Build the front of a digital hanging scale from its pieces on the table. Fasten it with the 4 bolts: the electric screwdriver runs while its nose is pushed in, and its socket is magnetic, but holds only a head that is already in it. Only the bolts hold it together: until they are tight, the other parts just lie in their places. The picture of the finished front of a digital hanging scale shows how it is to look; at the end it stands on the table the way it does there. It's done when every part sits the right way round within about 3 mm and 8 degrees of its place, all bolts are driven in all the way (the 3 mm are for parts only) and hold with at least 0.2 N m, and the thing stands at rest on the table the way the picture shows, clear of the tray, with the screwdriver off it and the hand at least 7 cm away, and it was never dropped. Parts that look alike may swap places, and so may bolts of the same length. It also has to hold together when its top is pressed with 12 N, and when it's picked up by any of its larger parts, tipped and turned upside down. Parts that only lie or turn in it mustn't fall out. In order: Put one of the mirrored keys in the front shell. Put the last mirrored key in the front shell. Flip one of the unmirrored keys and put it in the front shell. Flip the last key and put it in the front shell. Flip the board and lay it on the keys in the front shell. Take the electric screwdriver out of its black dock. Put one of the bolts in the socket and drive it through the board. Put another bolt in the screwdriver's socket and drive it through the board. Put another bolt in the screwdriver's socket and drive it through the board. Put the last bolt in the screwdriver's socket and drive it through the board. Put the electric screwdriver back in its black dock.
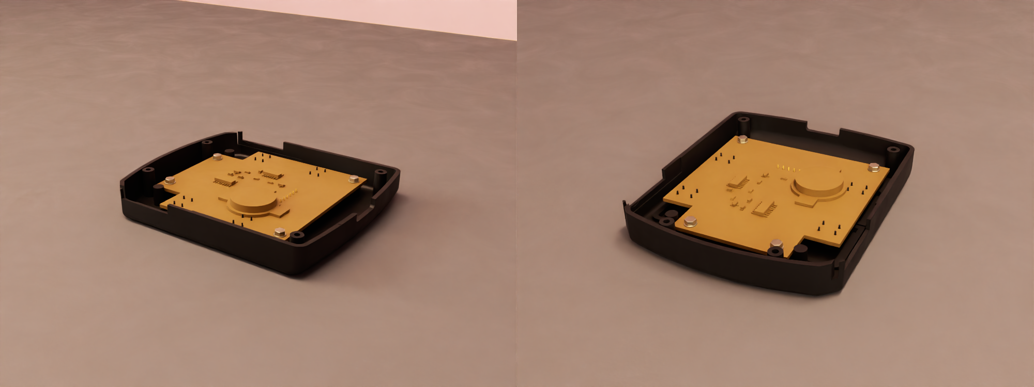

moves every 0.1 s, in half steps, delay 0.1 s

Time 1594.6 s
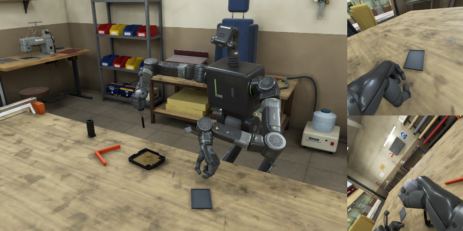C522 R465614578564499423423498436000t535564603i520537569m505536569r491531565l479530563e465602705 L526674508463591482448496585004t518466606i519439608m506456574r490460566l478461559e603649525

Rl499511484
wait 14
Rl498511484
hold
hold
Rl499511484
hold
hold
Rm500508491
hold
hold
hold
hold
hold
hold
hold
hold
L500500500
Rl500511484 L496506496500498502500
L492512493
L492520493
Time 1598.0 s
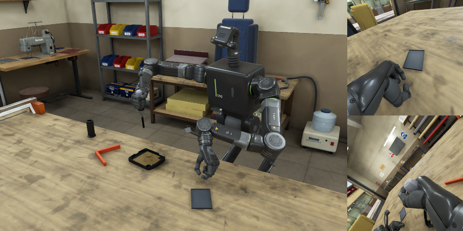C522 R465614578564499423423498436000t535564603i520537569m506536569r491531565l479530563e465602705 L525675507463591481447496585004t518466606i519439608m506456574r490460566l478461559e603649525

L492524493500498500500
Rl499511484 L496520498e496500504
L498512500
hold
Rm500508490
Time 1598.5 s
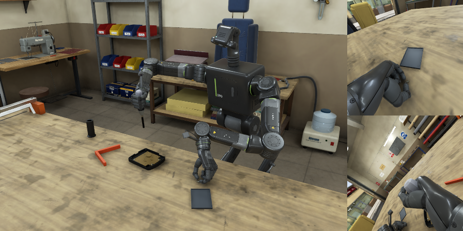C522 R465614578564499423423498436000t535564603i520537569m506536569r491531565l479530563e465602705 L523680506463591481446496584004t518466606i519439608m506456574r490460566l478461559e602650526

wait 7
L502498498
L500500498
hold
L500502500
Rl498511484
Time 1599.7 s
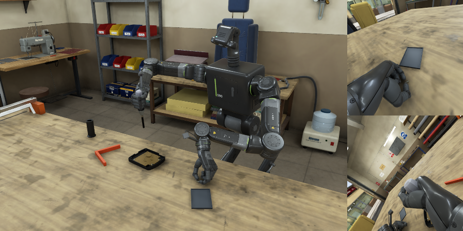C522 R465614578564499423423498436000t535564603i520537569m506536569r491531565l479530563e465602705 L523680506463591481446496584004t518466606i519439608m506456574r490460566l478461559e602650526

L502502498
hold
Rl499511484 L502502498
L502504498i499500500
Ri502509488
L502498500
hold
Li499499501
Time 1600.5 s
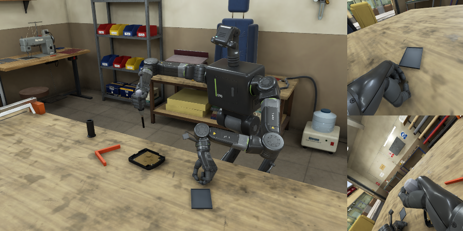C522 R465614578564499423423498436000t535564603i520537568m506536569r491531565l479530563e465602705 L523681505463591481446496584003t518466606i518440607m506456574r490460566l478461559e602650526

hold
hold
Ri501509488l499511484
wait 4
Li500499501
L502500502
Lt500496500i501504501
L502500500
Lt500496500i500505500
Li500505500
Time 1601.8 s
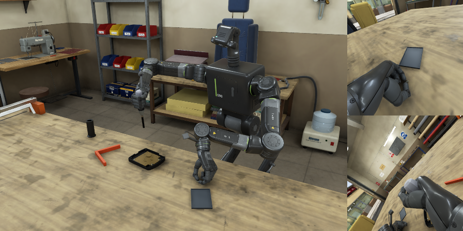C522 R465614578564499423423498436000t535564603i520537568m506536569r491531565l479530563e465602705 L523680506463591481446496584000t518463606i519443608m506456574r490460566l478461559e602650527

Li500505500
Lt500499500
Lt500501500i500501500
Lt500499499i501502499m500500498r500500499l501500499
Rl500511484 Lm500500497r500500498l501500498
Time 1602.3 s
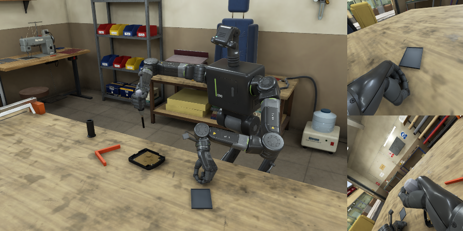C522 R465614578564499423423498436000t535564603i520537568m506536569r491531565l479530563e465602705 L523680505463591481446496584000t518461606i519448608m507456574r490460566l478461559e602650527

Ri501509489 L502500500t500498499i500502499m500500497r500500497
L502500500m500500497l500499498
Lr499499498
Rm499508491l499511484
Ll500500499
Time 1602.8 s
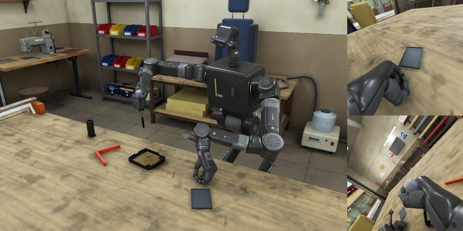C522 R465614578564499423423498436000t535564603i520537569m505536569r491531565l479530563e465602705 L523681505463591481446496584000t518461606i519449608m507456570r490459562l478460556e602650527

hold
hold
Lm500500499
hold
hold
Rm500508490
hold
hold
hold
Rl499511484
hold
hold
Rm501508491
hold
hold
hold
hold
Rm500508490
Rl498511484
hold
hold
Rm499508490l499511484
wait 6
Lt500497499i500502499
L502498500t501495498i501504498m500500499r500500498l500500499
L504494502t500494497i501505497m500500497r500500497l501499498
Rm500508491 L504488502l501499498
L504482504i501506497m500500497r500499497l501499498
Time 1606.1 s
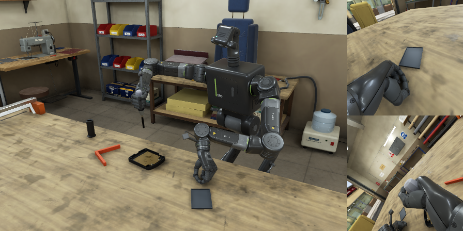C522 R465614578564499423423498436000t535564603i520537569m505536569r491531565l479530563e465602705 L523680506464591481446496584000t518461606i519448608m507456568r490459560l478460555e602650527

L508474505t501494497m500500497l500500498
L512472507r500499498l500500498
L514474507m500499498r500499498l500499498
Rl500511484 L512482505
L508490503
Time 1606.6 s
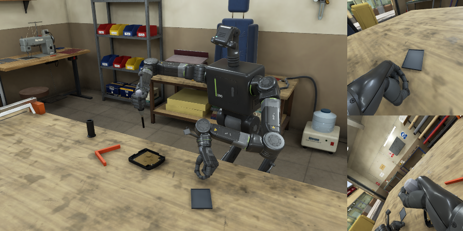C522 R465614578564499423423498436000t535564603i520537569m505536569r491531565l479530563e465602705 L525675507463591481446496584000t518461606i519449608m507456563r490458557l478459551e602649526

hold
hold
Rl499511484
hold
hold
hold
hold
hold
Rm501508490
hold
hold
hold
Rm500508490
hold
hold
hold
hold
Rm499508490
hold
Rl498511484
hold
hold
Rl499511484
hold
hold
hold
hold
hold
Rm500508491
hold
hold
hold
hold
hold
Rl500511484
hold
hold
Rl499511484
hold
hold
hold
Ri501509488m501508490
hold
hold
hold
Rm500508490
hold
hold
hold
hold
Rm499508490
hold
hold
Rr498512489
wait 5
Rl498511484e500516502
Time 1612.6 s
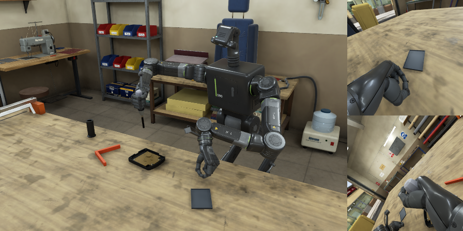C522 R465614578564499423423498436000t535564603i520537568m505536569r490532565l479530563e465602705 L525675507463591481446496584000t518461606i519449608m507455563r490457556l478458551e603649526

Rm500508491r499511488
Re500526502
R504494500l499511484 L502496502
R504492498502502500500 L502492502500502502500
R506486496500502498500 L502488500500506504500
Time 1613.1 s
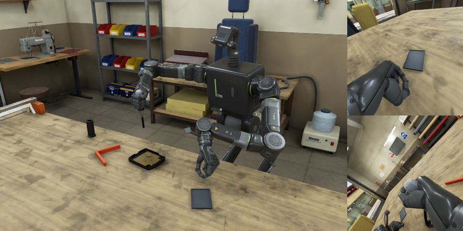C522 R465614578564499423423498436000t535564603i520537568m505536569r491532565l478530563e465607706 L525675507463591481446496584000t518461606i519449608m507455563r490457556l478458551e603649525

R509484493500504496500 L504484500497510508500
R511478487500504494500 L504484502497516512500
R513474479500506494500 L504486504497520514500
R516474471501506492500 L502488504497522516500e547492491
R518476467501508490500i501509489 L502492504497524518500
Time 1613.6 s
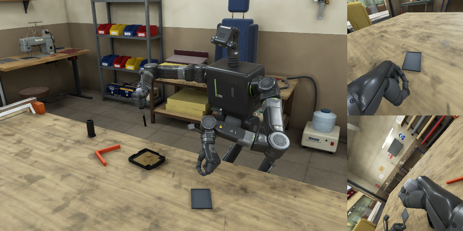C522 R466611576562496421421501438000t535564603i520537568m505536569r491532565l478530563e465611705 L525672508457589483453494588000t518461606i519449608m507455563r490457556l478458551e608649524

R517474461499508488500 L500490504499524520500
R517474457499510488500m501508490 L502494506501526518500
R515474453499510488500l500511484 L502492506503526518500
R517478451499512488500 L502492504503526518500
R517484449497512486500 L502492504503524520500
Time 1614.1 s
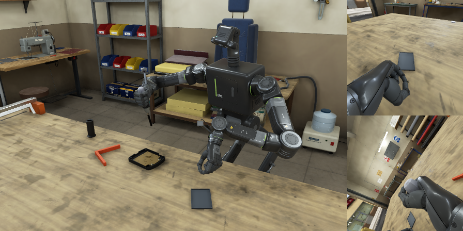C522 R470605566555490417418509444000t535564603i520537568m506536569r491532565l479530563e464628693 L524670509441581494475489596000t518461606i519449608m507455563r490457556l478458551e620647523

R522490447497510486500 L500492506505524518500
R522492447497510486500m500508491l499511484 L500494506505524518500
R524490445499510488500 L498494506507526517500
R522494447499512488500r499511488 L500496506507526517500
R521494449497510488500m499508491 L500494506509526517500
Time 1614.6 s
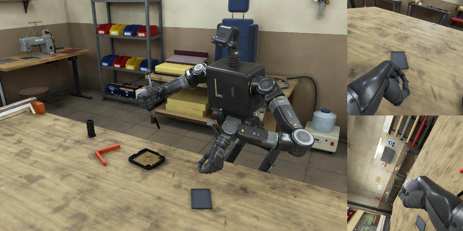C522 R474603553546481413415517451000t535564603i520537568m506536569r491532564l479530563e468642675 L524669511430571510497484599000t518461606i519449608m507455563r490457556l478458551e632645523

R521500449497510486500i502509489 L499494508511524517500e536478498
R521500449497510486500 L495494508511524515500
R522504447497510486500 L496496506511524515500
R521508449497510488500 L496496506511526513500
R523512449495510488500e553532433 L498496506513526513500
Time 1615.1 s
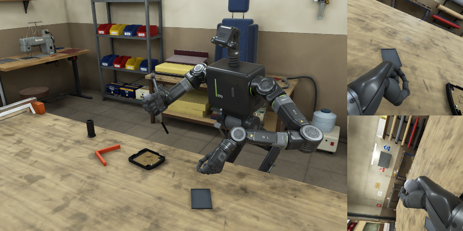C522 R478603540536474411413526457000t535564603i520537568m505536569r491532564l479530563e476652656 L522668512426560530520476595000t518461606i519449608m507455563r490457556l478458551e640640523

R523512449495512488500 L495494508515526513500
R523514451495512488500i501509489 L497492508515524511500
R523516455495510488500e558526444 L495494508515524509500
R521522459495510486500 L495494508515524509500
R516526465495510488500 L494494506516524507500
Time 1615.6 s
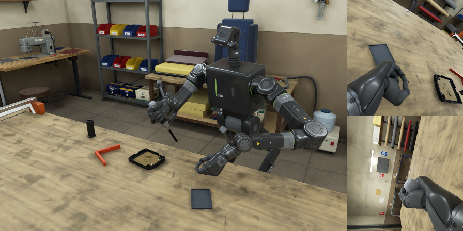C522 R483606528527467409413532463000t535564603i520537568m505536569r491532564l479530563e489659641 L522667514429549550539469586000t518461606i519449608m507455563r490457556l478458551e643636522

R514528469497510488500 L493494508516524507500
R510524475497508490500e540512475 L493494510518526505500
R507520478497506492500e525504484 L493496510518526505500
R507518484498506494500m500508491e515502489 L491494509518526503500
R507516488498504494500e513502491 L489494509518524503500
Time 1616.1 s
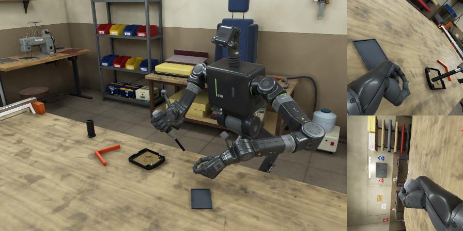C522 R486613519516460410414539468000t535564603i520537568m505536569r491532564l479530563e501664634 L520666516440536571559460570000t518461606i519449608m507455563r490457556l478458551e639637521

R506512494l498511484e504500494 L489494509518524501500
R504506498500502496500e498498498 L491494509518526501500
L491494509518526499500
L491494509518526497500
L489496509516524497500
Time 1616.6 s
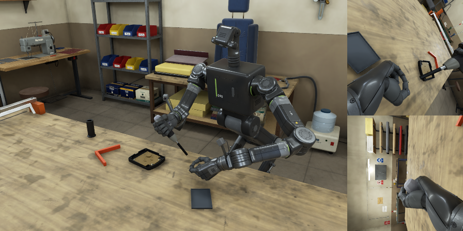C522 R487617517512459410414541469000t535564603i520537568m505536569r491532564l478530562e502665633 L518665518456523587572451549000t518461606i519449608m507455563r490457556l478458551e630642521

Rl499511484 L491496509514524497500
L493496510514520497500
L495494510510516495500
L497496508508512497500
L500496506504508498500
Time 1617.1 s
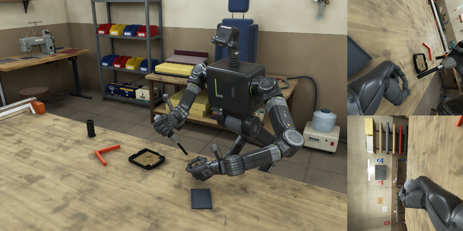C522 R487617517512459410414541469000t535564603i520537568m505536569r491532564l478530562e502665633 L517665519473512595578444529000t518461606i519449608m507455563r490457556l478458551e618644521

Ri501509489
hold
hold
hold
hold
Rl500511484
hold
hold
hold
hold
Rl499511484
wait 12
Rl499511485
hold
hold
hold
hold
hold
hold
hold
hold
Rl498510484
hold
hold
hold
Rl499511484
hold
hold
Rl499511484
hold
hold
hold
hold
hold
hold
Rl500511484
hold
hold
hold
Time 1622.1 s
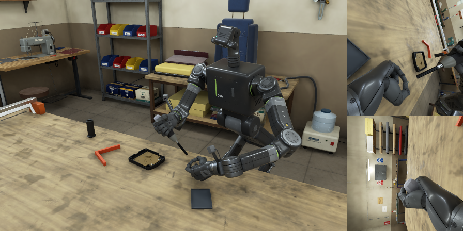C522 R487617517513459410414541469000t535564603i520537568m505536569r491532564l478530563e502665633 L517664520476510597578443526000t518461606i519449608m507455563r490457556l478458551e616644521

hold
Rl499511484
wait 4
Rm501508491
hold
hold
Rm500508491
Rl499510484
hold
hold
hold
Rm499508491
hold
R502496502
R506500500
R510504501
R514510497e506502500
R518512495e504500500
R516512495e498498500
R512510499e496498500
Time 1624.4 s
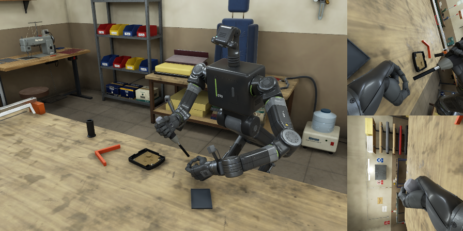C522 R489619516513459410414541469000t535564603i520537568m505536569r491532564l478530563e504665633 L517664520476510597578443526000t518461606i519449608m507455563r490457556l478458551e616644521

hold
R504500502
R502498502
Rm500508491
hold
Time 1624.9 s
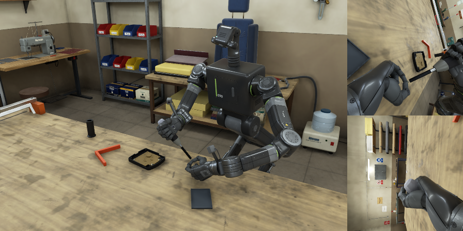C522 R491621516512459410414541469000t535564603i520537568m505536569r491532564l478530563e504665633 L517664520476510597578443526000t518461606i519449608m507455563r490457556l478458551e616644521

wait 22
Rl500511483
hold
hold
hold
hold
Rl499511484
hold
hold
hold
Rm501508491
hold
hold
hold
R502498500m500508491e492494499
R502498498 Lt502494497
R502498498500500500500
R502498500m499508491
